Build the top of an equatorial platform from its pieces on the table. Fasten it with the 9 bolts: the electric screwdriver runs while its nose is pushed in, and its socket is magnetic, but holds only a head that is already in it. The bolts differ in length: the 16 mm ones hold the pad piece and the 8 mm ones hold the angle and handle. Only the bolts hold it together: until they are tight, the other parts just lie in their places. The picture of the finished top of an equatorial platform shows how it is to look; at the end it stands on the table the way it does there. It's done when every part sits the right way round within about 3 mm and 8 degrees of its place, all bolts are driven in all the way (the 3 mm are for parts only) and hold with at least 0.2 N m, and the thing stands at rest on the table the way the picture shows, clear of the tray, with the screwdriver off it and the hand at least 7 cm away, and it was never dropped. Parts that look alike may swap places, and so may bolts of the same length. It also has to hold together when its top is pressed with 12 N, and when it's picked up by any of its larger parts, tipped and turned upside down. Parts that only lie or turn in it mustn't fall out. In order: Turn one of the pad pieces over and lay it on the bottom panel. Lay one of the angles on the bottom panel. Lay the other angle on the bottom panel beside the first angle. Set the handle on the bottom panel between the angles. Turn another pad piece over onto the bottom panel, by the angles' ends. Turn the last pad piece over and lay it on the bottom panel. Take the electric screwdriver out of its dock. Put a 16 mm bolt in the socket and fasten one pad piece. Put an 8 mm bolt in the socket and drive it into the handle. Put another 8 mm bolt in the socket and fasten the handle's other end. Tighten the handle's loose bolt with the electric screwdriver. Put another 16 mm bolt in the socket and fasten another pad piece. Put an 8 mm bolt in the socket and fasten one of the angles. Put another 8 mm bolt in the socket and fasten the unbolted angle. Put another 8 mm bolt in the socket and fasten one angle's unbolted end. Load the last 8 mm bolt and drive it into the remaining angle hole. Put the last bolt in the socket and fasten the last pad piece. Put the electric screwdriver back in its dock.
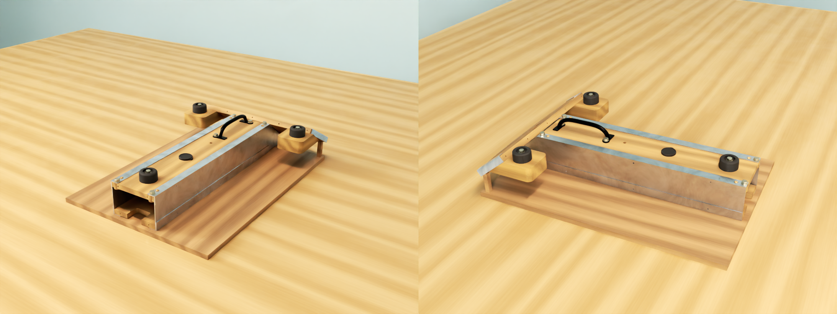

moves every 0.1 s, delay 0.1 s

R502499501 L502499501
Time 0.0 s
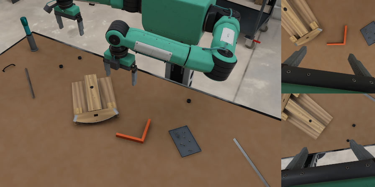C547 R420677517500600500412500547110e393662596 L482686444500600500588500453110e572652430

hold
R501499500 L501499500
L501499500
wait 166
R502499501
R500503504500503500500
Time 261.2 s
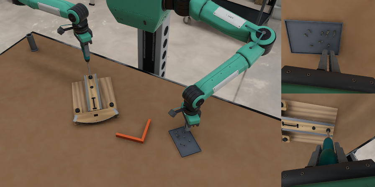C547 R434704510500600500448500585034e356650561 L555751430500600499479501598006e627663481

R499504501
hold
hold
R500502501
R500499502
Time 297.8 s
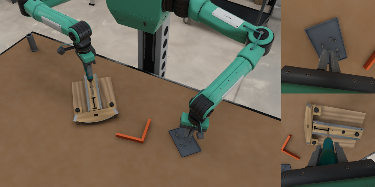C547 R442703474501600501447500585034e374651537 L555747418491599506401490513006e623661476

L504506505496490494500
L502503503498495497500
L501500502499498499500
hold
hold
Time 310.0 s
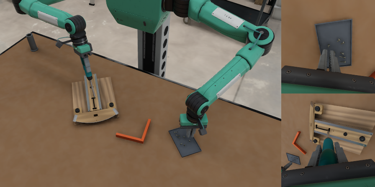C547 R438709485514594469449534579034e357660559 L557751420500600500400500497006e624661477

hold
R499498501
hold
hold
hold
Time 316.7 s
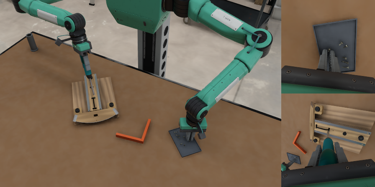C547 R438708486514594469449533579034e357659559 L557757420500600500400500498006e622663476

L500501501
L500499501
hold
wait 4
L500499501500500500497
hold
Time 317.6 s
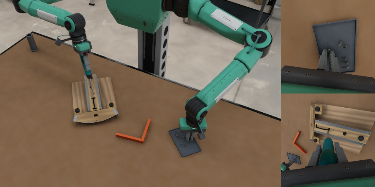C547 R438708486514594469449533579034e357659559 L557758420500600500400500498006e622663476

hold
L500499501499501500500
hold
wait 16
R501498501 L500498502
R505496498501500500500 L500495502
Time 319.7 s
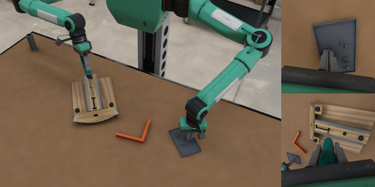C547 R438708486514594469449533579034e357659559 L557758420500600499400500499002e622663476

R510493493502500501500 L499491501
R517490487503500502500 L498484499
R524487481504500502500 L495479498
R529483476505500502500 L489477498502504502500
R532480474505500502500 L482477500503509504500
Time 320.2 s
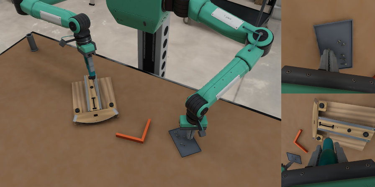C547 R445704480512596474448528581034e364656548 L557752420500600499400500499002e623662477

R535479473505500502500 L476479503505515508500
R536478473505500502500 L473482507506521511500
R535478473506500503500 L471486508506526514500
R535479472506500503500 L469490509506529517500
R535480472505500502500 L467492511505530520500
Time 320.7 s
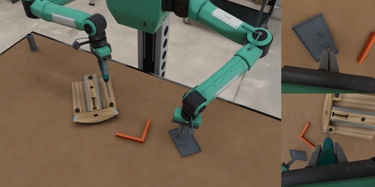C547 R464694464507599485447516583034e385648527 L544742421485598511406483530002e620661474

R534480472505500502500 L468492512503529521500
R533481473505500503500 L468493513501528522500e490506492
R531484474504500503500 L468494514500527523500
R527491478504500502500 L468494514498527524500
R521496483503500501500 L468493514497525525500
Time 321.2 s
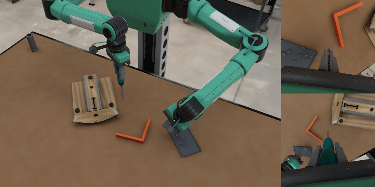C547 R482685449502600496447504585034e413642514 L527739427460586531447451569002e616665470

R513502491 L469493514496524526500
R506505497500500501500 L469493515495523527500
L470493515493521529500
R499500501 L470493515492519530500
L471493515491518530500
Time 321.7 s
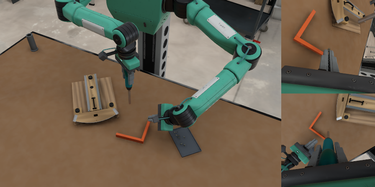C547 R489686443500600500447500585034e425642511 L510736434440565547509447584002e611673468

R499499502501500500500 L471492515491516530500
L473492514490514530500
R500498502 L475491514490511528500
L479491513491508524500
L484492511493506519500
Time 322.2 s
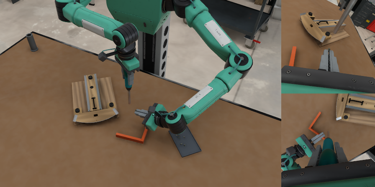C547 R489686443500600501447499585034e425642511 L495733441427537557554480582002e605685467

L489495508495504514500
L493497505497502509500e493506500
L497498503498501504500
hold
L500499502500500500500
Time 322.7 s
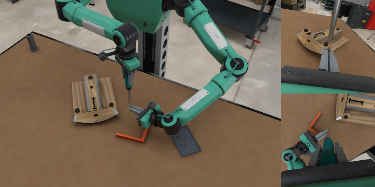C547 R489686443500600501447499585034e425641511 L490730444424524560562500579002e602690468

hold
hold
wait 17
R500500502
R501502502
R502503502
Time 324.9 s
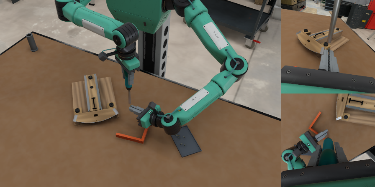C547 R489687443500600501447499585034e425642511 L490730444424524560562500579002e602690468

R502503502
R501503502
R501502503
R500502503
R499502502
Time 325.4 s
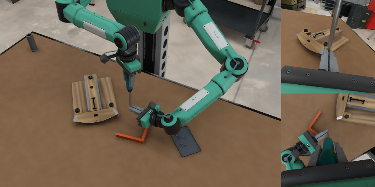C547 R490689443500600501447499585034e426643510 L490730444424524560562500579002e602690468

R499501501
R500500502
R500500502
R499500502
R499500502
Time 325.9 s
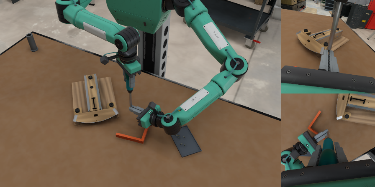C547 R490691443500600501447499585034e425644510 L490730444424524560562500579002e602690468

hold
R500498502
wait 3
R499498502
hold
hold
R500500502
R500502502
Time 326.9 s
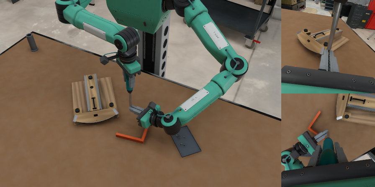C547 R490691444500600501447499585034e425644510 L490730444424524560562500579002e602690468

R500504502
R499504502
R499503502
R499503502
hold
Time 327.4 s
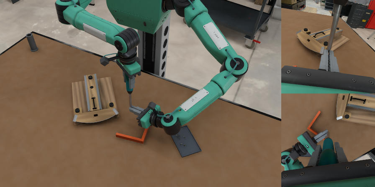C547 R490692444500600501447499585034e425644510 L490731444424525560562500579002e602690468

L500497501501500501500
R499502502 L500497501502500503500
L499497502504500506500
R499502501 L499497502505500507500
L499497501506500507500
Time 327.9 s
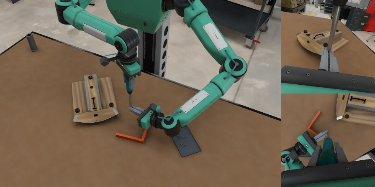C547 R490693444500600501447499585034e425645510 L490731444423519560562500579001e602691468

L499497502506500507500
L498496502505500507500
R499501501 L499496502505500507500
R500501501 L499497502505500507500
L500498502504500505500
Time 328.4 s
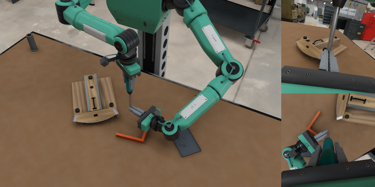C547 R490693443500600501447499585034e425645510 L490731444421504562562500579002e599696469

hold
R500501502
R499501502 L499497502
R499499502
R499498502
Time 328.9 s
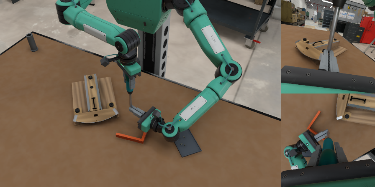C547 R490693444500600501447499585034e425645510 L490731445421501562562500579002e599698470

R500498502
R500497502
hold
hold
hold
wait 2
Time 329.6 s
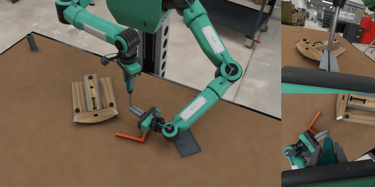C547 R490692444500600501447499585034e425644510 L490730445421500562562500579002e599698470

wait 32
L500499501499500500510
hold
hold
hold
R499496501 L500499501
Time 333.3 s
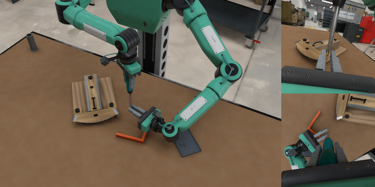C547 R490692444500600501447499585034e425645510 L490730445421500562562500579012e599698470

R499491501 L503499499
R496486503 L507499496
R485483506 L512499492
R473485509 L516499490500500498500
R462492510 L520499489500500494500
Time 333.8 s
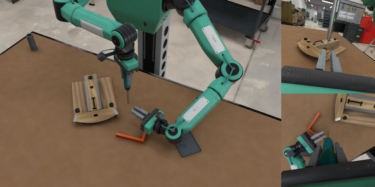C547 R486687445500600501447499585034e423642511 L494731442421500562562500579012e599698470

R456499512 L525501490499499489496
R454504514 L529503493497499482500
R455507515 L530506494496498475500e520470499
R455510514 L530507494495496470500
R456513513 L531509494494494466500
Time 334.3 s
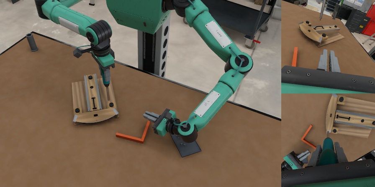C547 R460690451500600500447500585034e398644520 L510734436425533558555482581006e610684470

R459516512500501499500 L532509493493492465500
R466518511 L532509494492490466500
R475520508500500500500 L532510495491488467500
R484519506 L533511495490487468500
R491515504 L533512495489486469500
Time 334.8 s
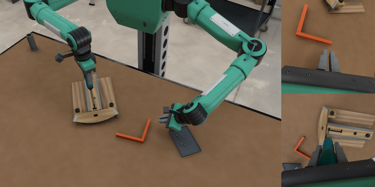C547 R444700456501600500447500585034e384651528 L527739432452580536521470593006e620670474

R496509503 L531513496488485470500e506486503
R498503502 L530514497487484472500
L526514498487484475500
L519514500488487480500
L513513501490490484500
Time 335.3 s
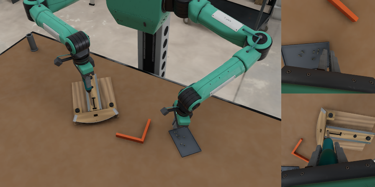C547 R443703456501600500447500585034e384652528 L541746430486599510486488598006e623666476

L507510501493493489500
L503506501495495494500
hold
hold
hold
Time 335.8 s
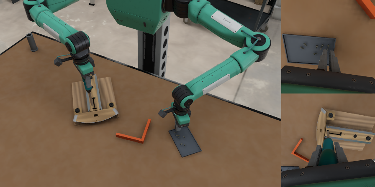C547 R443703456501600500447500585034e384652528 L544751430499600499475500597006e621667475

L500499502500500499500
hold
hold
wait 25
R500500501
R501502501
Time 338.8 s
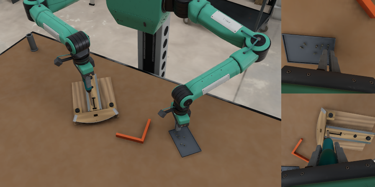C547 R443703456501600500447500585034e384652528 L544751430500600499475501597006e621667475

R501504501
R501504501
R500504502
R500503502
R499502502
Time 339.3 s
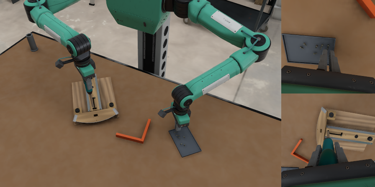C547 R444706456501600500447500585034e384654528 L544751430500600499475501597006e621667475

R499502501
R499502501
R500501502
R500500502
hold
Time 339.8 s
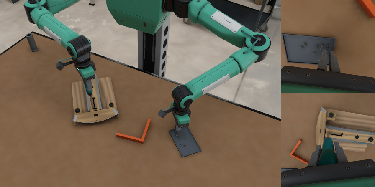C547 R444708456501600501447500585034e384655528 L544751430500600499475501597006e621667475

R500499501
R500499501
hold
R500499502
R500500502
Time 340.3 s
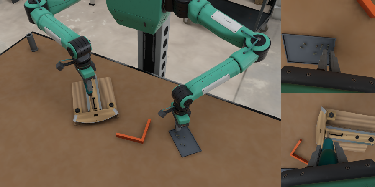C547 R444709456501600501447500585034e384655528 L544751430500600499475501597006e621667475

R499500501
R499500501
R500500501
R500501501
R500498501
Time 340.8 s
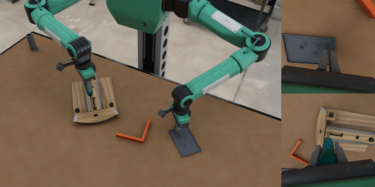C547 R444709456501600501447500585034e384656528 L544751430500600499475501597006e621667475

hold
hold
hold
R499498502
hold
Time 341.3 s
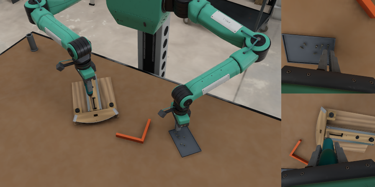C547 R444709456501600501447500585034e384655528 L544751430500600499475501597006e621667475

hold
hold
hold
hold
hold
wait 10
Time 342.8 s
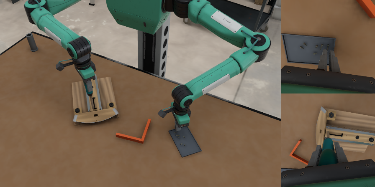C547 R444709456501600501447500585034e384656528 L544751430500600499475501597006e621667475

R500499501
R500502501
R500505501
hold
hold
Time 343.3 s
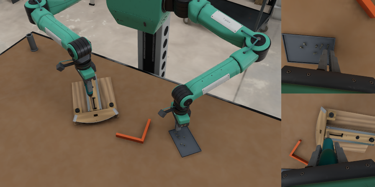C547 R444710456501600501447500585034e384656528 L544751430500600499475501597006e621667475

hold
hold
hold
hold
hold
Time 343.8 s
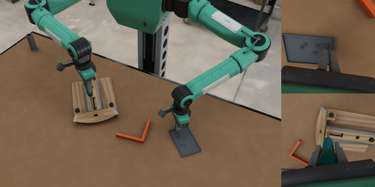C547 R444710456501600501447500585034e384656528 L544751430500600499475501597006e621667475

R500503501
hold
hold
R499503501499500500500
hold
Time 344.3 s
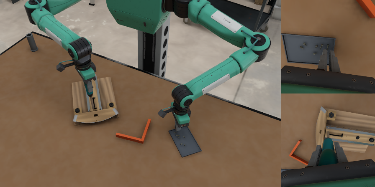C547 R444710456501600501447500585034e384656527 L544751430500600499475501597006e621667475

hold
hold
hold
hold
hold
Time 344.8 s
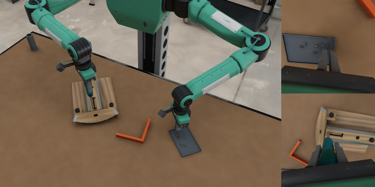C547 R444710456501600501447500585034e384656528 L544751430500600499475501597006e621667475

R500503501
hold
hold
hold
hold
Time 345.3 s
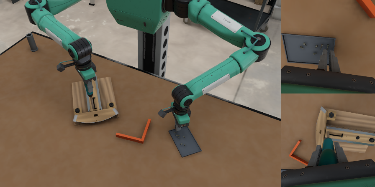C547 R444710456500600501447500585034e384656527 L544751430500600499475501597006e621667475

R499503501
hold
hold
hold
hold
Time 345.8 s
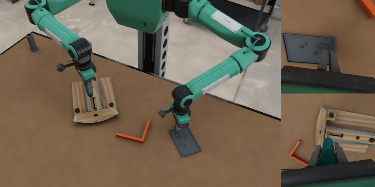C547 R444711456501600501447500585034e384656528 L544751430500600499475501597006e621667475

hold
R500503501
hold
hold
R499503501
hold
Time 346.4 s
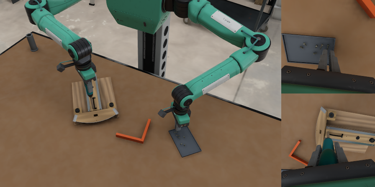C547 R444711456500600501447500585034e384656528 L544751430500600499475501597006e621667475

hold
hold
hold
hold
hold
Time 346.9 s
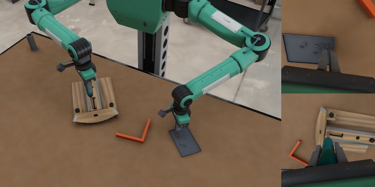C547 R444711456501600501447500585034e384656528 L544751430500600499475501597006e621667475

hold
hold
hold
R500504501
hold
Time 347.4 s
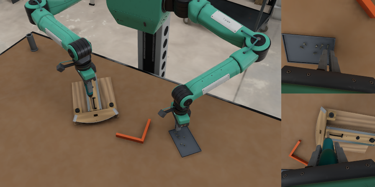C547 R444711456501600501447500585034e384656528 L544751430500600499475501597006e621667475

hold
hold
hold
Re501512500
R499502501 Le498501499
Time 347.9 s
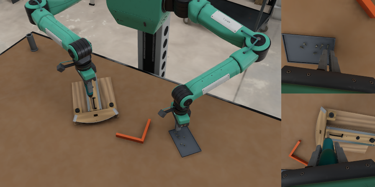C547 R444711456500600501447500585034e384656528 L544751430500600499475501597006e621667475

R499501501
R499501502
R499499502
R496500505496500497500
R491500510492500493500
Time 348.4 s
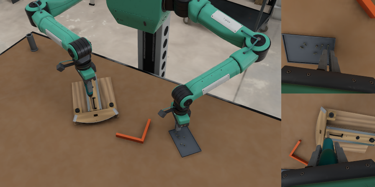C547 R444710456501600500447500585034e382659529 L544751430500600499475501597006e621667475

R487502514489500490500
R485503515487500488500
R486503515487501489500
R489503513488501490500
R493501509492500494500
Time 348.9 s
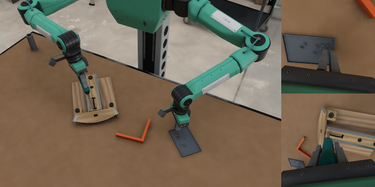C547 R437711462518597482450525583034e368666544 L544751430500600499475501597006e621667475

R496497505
R498493503499500499500
R498490503
R498490503
R499493503
